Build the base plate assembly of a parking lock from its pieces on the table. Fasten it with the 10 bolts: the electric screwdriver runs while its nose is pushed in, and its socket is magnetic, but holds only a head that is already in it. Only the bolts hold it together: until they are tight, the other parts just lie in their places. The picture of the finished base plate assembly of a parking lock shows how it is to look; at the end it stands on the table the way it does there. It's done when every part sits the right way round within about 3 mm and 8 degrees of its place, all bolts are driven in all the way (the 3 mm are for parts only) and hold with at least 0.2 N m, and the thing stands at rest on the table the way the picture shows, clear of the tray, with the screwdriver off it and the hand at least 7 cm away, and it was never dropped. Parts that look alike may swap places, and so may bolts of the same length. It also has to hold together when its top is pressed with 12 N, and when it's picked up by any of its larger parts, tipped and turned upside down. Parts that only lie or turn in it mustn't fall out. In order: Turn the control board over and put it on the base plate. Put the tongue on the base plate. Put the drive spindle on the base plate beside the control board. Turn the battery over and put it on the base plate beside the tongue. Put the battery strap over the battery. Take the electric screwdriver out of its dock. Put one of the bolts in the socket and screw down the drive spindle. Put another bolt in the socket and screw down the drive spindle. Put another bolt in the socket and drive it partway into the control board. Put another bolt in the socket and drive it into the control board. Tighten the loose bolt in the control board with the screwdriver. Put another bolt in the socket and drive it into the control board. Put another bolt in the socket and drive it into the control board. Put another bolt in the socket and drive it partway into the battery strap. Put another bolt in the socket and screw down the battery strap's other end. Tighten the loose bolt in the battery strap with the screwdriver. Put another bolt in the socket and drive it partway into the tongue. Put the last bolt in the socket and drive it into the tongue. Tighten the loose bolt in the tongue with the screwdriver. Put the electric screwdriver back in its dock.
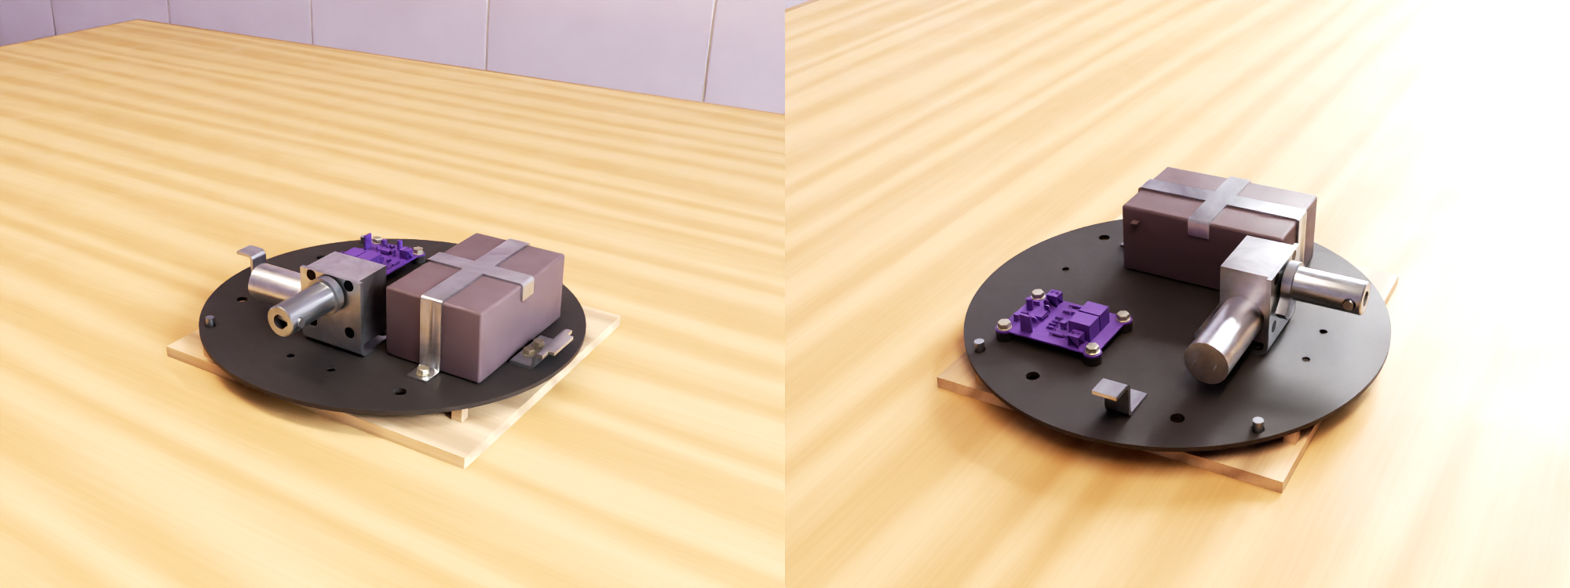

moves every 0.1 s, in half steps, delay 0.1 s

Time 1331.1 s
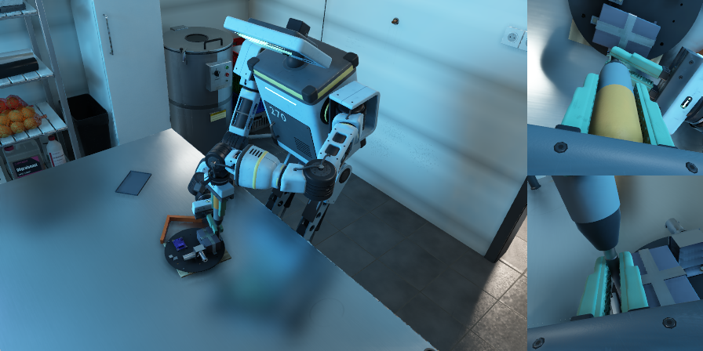C536 R477756511542525413410498456011e482741631 L476734513497600499447499585034e552681493

L500494500498562501500e503488498
L500494500498542501500
L501494502498520501500
hold
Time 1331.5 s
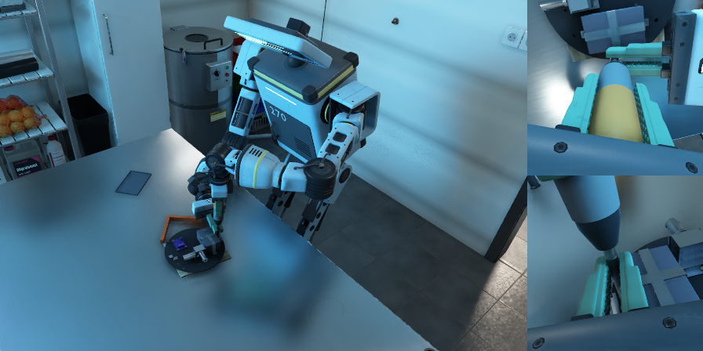C536 R477756511542525413410498457011e482741631 L476734513497600500487500599034e552679493

hold
hold
hold
hold
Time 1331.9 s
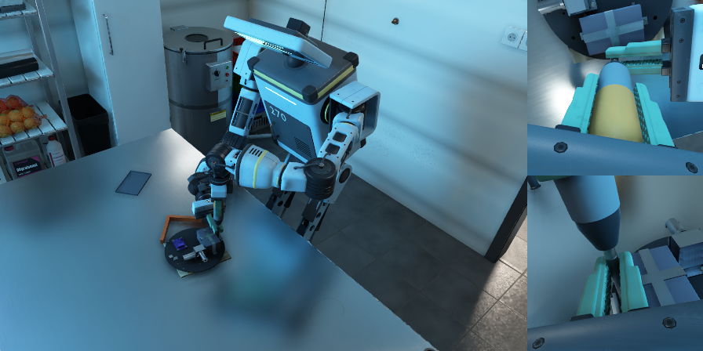C536 R477756511542525413410498457011e483741631 L476734513497600499492500600034e552679493

hold
hold
R498500501500502497514
R498500501500502497507
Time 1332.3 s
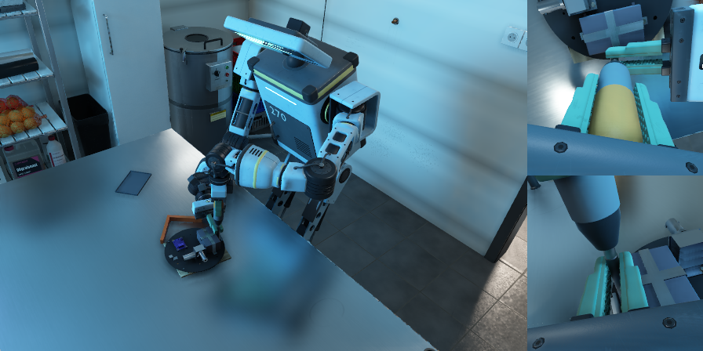C536 R477756511542525413410498457011e482741631 L476734513497600499492500600034e552679493

hold
hold
hold
hold
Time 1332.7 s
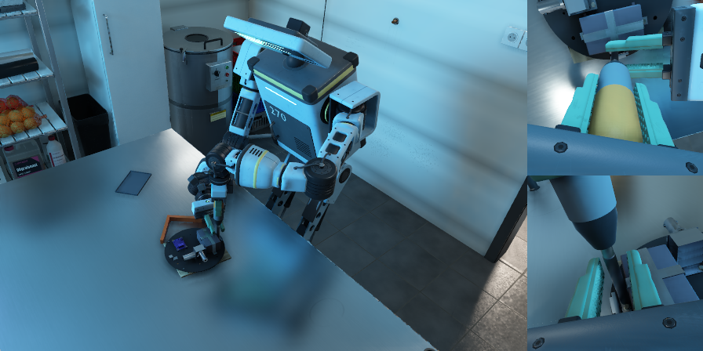C536 R476756511541525412410499457025e483741631 L476734513496600499492500600034e552679493

hold
hold
hold
hold
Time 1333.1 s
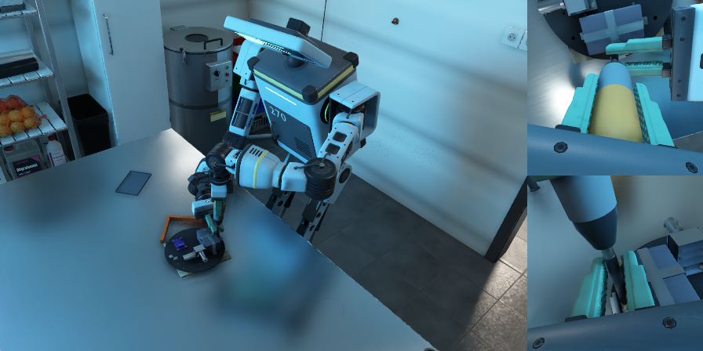C536 R476756511541525412410500457018e483741631 L476734513496600499492500600034e552679493

hold
hold
hold
hold
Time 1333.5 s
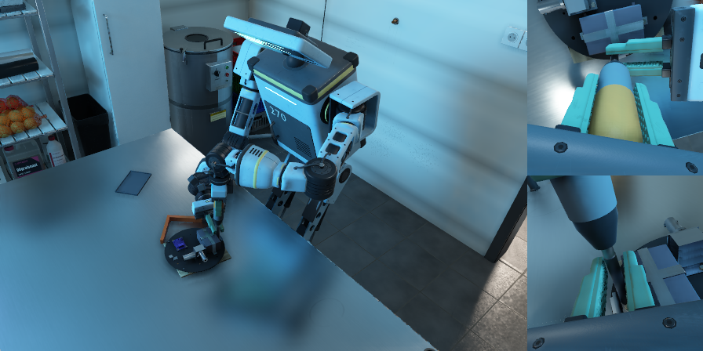C536 R476756511541525412410500457018e483741631 L476734513496600499492500600034e552679493

hold
L500494500501492502500
L500494500501472502500
L500494500501448502500
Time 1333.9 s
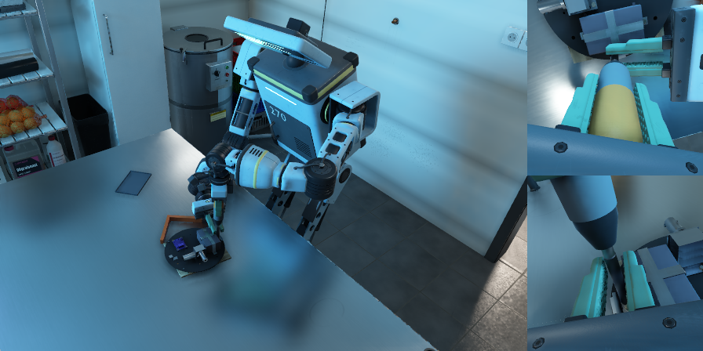C536 R476756511541525412410500457018e483741631 L476734513496600500489500599034e552679493

L500494500501424502500
L500494500501410502500
L500494500501404502500e498500501
L500494500501404502500
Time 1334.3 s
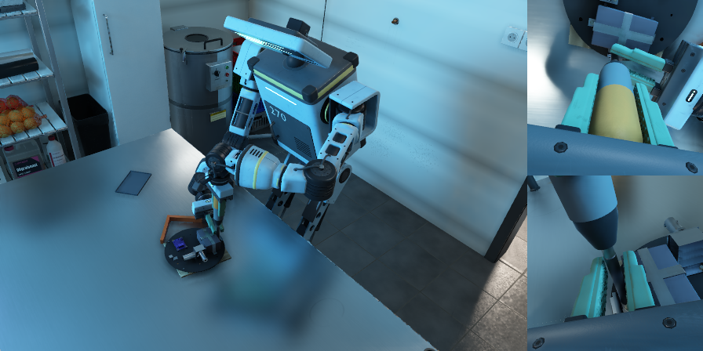C536 R476756511541525412410500457018e483741631 L476734513497600499441499581034e552681493

L500494500501404502500
L500494500501404502500
L500494500501402502500
L500494500501402502500e498502501
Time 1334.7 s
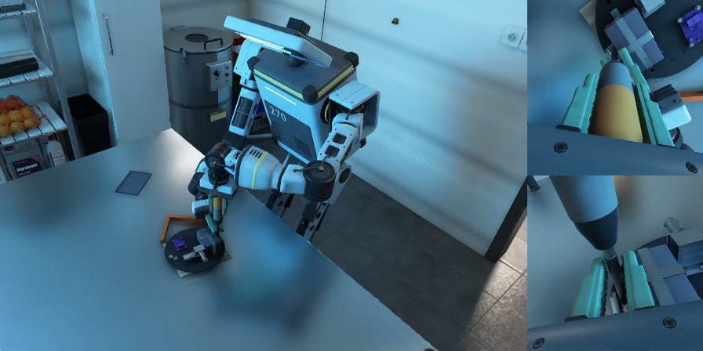C536 R476756511541525412410500457018e483741631 L476734513497600499405498530034e552682494

L500494500501404502500
L500494500500414500500
L500494500500432500500
L502494499501454502500
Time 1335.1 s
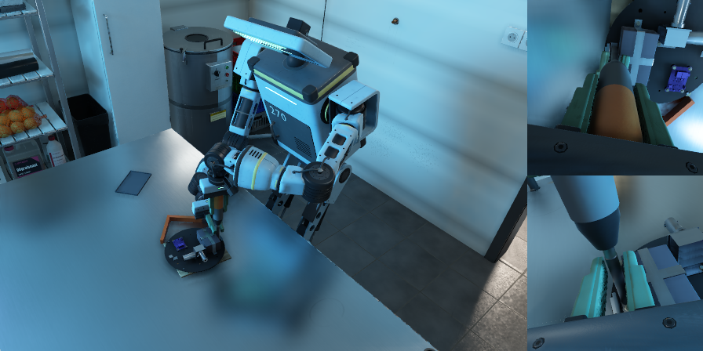C536 R476756511541525412410500457018e483741631 L476734513499600498412498453034e551684494

hold
L500494500500496500500
hold
hold
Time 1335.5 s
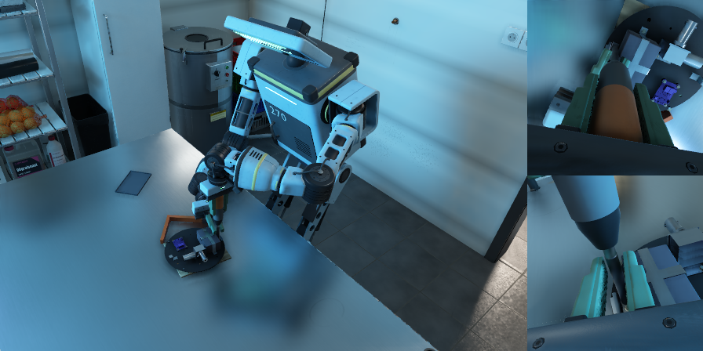C536 R476756511541525412410500457018e483741631 L476734513499600499423498436034e551685494

hold
hold
hold
hold
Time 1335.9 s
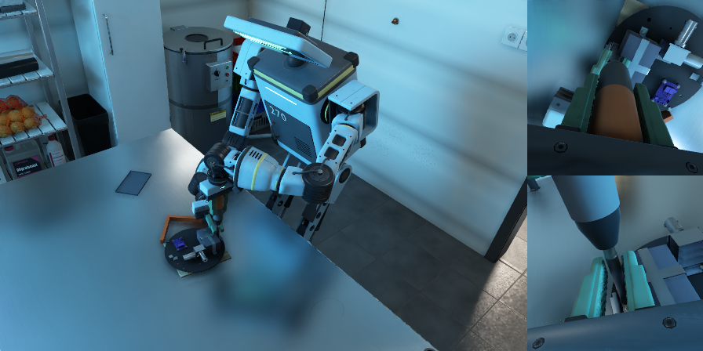C536 R476756511541525412410500457018e483741631 L476734513499600499423498436034e551685494

hold
hold
hold
R500500500500500500483
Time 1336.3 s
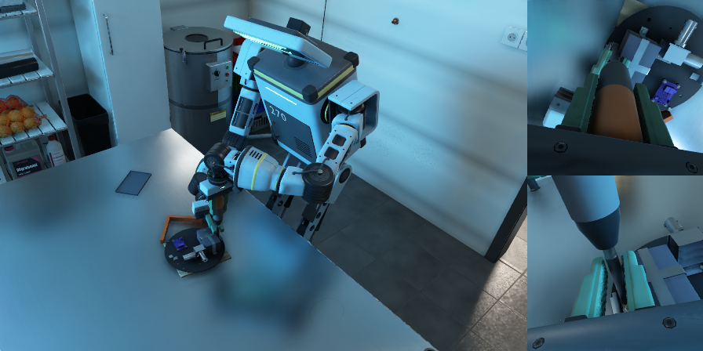C536 R476756511541525412410500457018e483741631 L476734513499600499423498436034e551685494

hold
hold
L501496502
hold
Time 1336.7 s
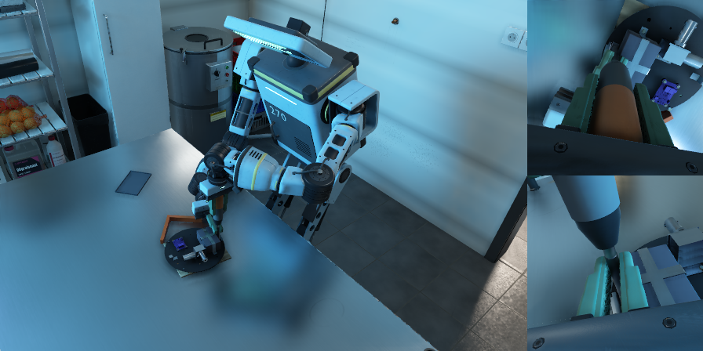C536 R476756511541525412410499457011e483741631 L476734513499600499423498436034e551685494

hold
hold
hold
hold
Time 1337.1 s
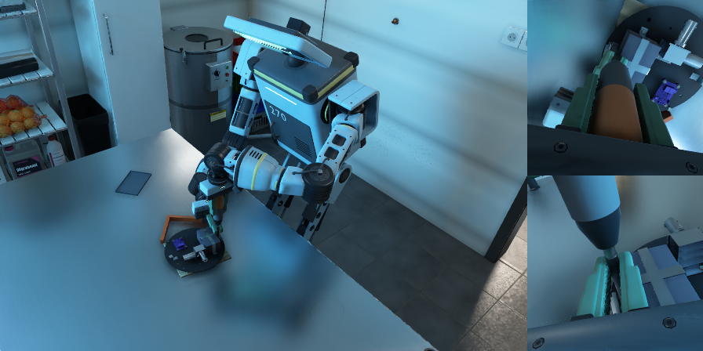C536 R476756511541525412410499457011e483741631 L476734513499600499423498436034e551685494

R500498500
hold
L500496500500508500500
L500496500500524500500
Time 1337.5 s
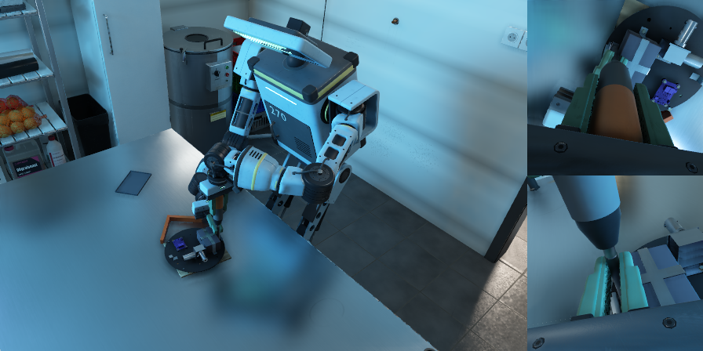C536 R476756511541525412410499457011e483741631 L476734513499600499423498436034e551685494

L501496502497544500500e500488497
L501496502497564500500
L501496502497578500500
L501496502497582500500
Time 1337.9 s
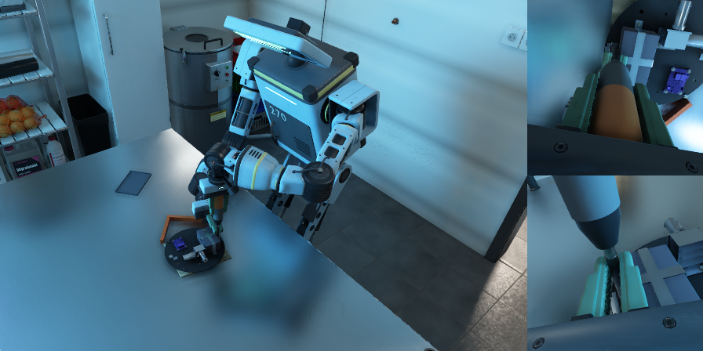C536 R476756511541524412410499457011e483741631 L476734513499600498410498457034e551683494

L501496502497582500500
L501496502497582500500e502488496
L501496502498582501500
L501496502498584501500
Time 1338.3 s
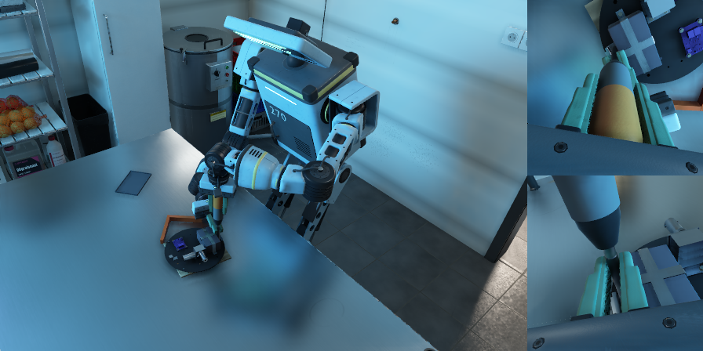C536 R476756511541525412410498457011e483741631 L476734513498600498403498524034e552682494

L501496502496584501500
L500496503496582501500
L500496500498582501500e503488498
L500496500498582501500
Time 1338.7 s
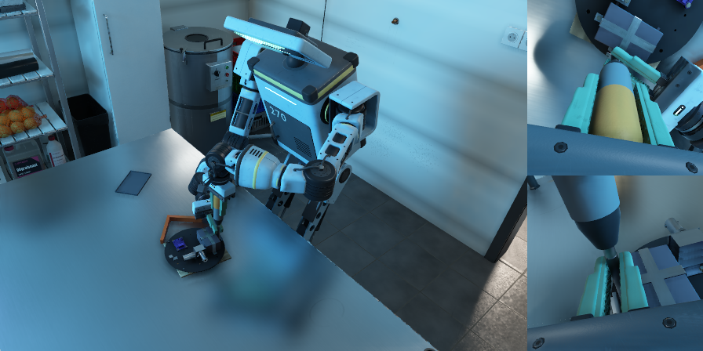C536 R477756511541525412410498457011e483741631 L476734513497600498435499576034e552681493

L501496502497574502500
L501496502497560502500
L500496500498538501500
L500496500500518503500
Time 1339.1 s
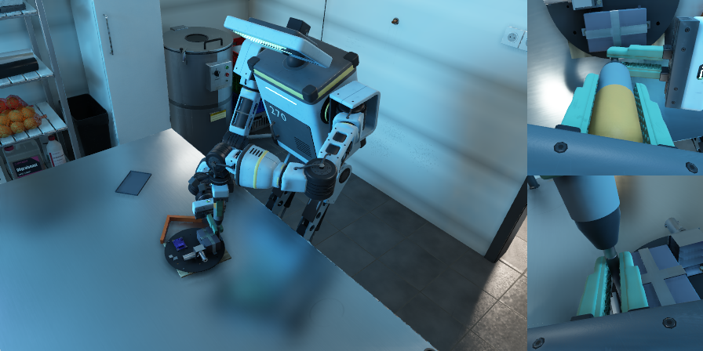C536 R477756511541525412410498457011e483741631 L476734513496600499484500599034e552680493

hold
hold
hold
hold
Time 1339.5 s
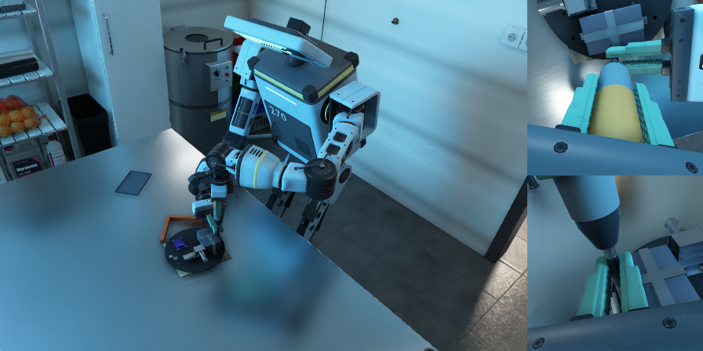C536 R477756511541525412410498457011e483741631 L476734513496600500492500600034e553680493

hold
hold
hold
R498498501500500497515
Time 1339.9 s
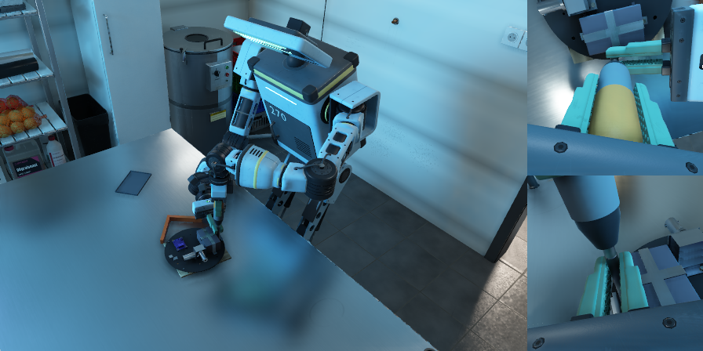C536 R477756511541525412410498457011e483741631 L476734513496600500492500600034e552680493

R498498501500500497507
L500494500
hold
hold
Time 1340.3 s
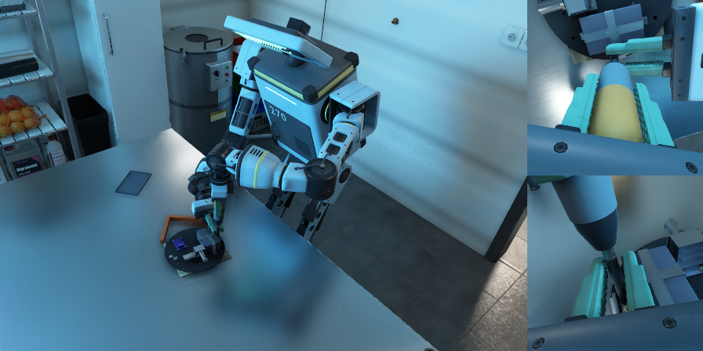C536 R476755511541525412410499457018e483741631 L476734513496600499492500600034e553680493

hold
hold
R500500500
hold
